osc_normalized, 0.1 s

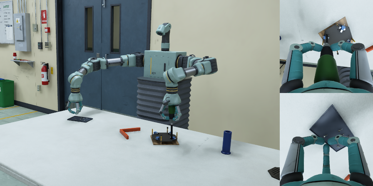R 594 -354 45, 0 0 -100, -55 83 0, 10, tips 0 -13 132, 11 6 132, -11 6 133. L 566 376 136, -5 3 -100, 63 -78 -5, 23, tips 0 20 131, 15 -11 131, -19 -8 132. Base. Camera 1810 1041 538, -80 -57 -18, -58 81 3

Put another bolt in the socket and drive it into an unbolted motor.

[0.000, 0.000, 0.000, 0.000, 0.000, 0.000, 0.86, 0.000, 0.000, 0.000, 0.000, 0.000, 0.000, 0.000, 0.000, 0.000, 0.000, 0.000, 0.000, 0.000, 0.000, 0.000, 0.88, 0.000, 0.000, 0.000, 0.000, 0.000, 0.000, 0.000, 0.000, 0.000, 0.000, 0.000, 0.000]
